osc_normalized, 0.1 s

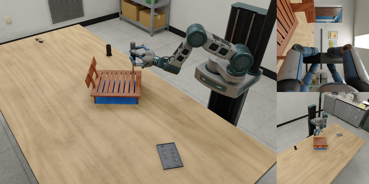R 390 -410 986, 23 -97 0, -68 -16 71, 42, tips 0 -31 156, 30 0 157, 0 30 157, -30 0 156. Base. Camera 1289 658 1746, -52 -60 -61, -75 66 0

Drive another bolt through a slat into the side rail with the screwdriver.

[0.004, -0.001, 0.011, 0.000, 0.000, 0.000, 0.67, 0.000, 0.000, 0.000, 0.000, 0.000, 0.000, 0.000, 0.000, 0.000, 0.000, 0.000, 0.006, 0.000, 0.000, 0.000]
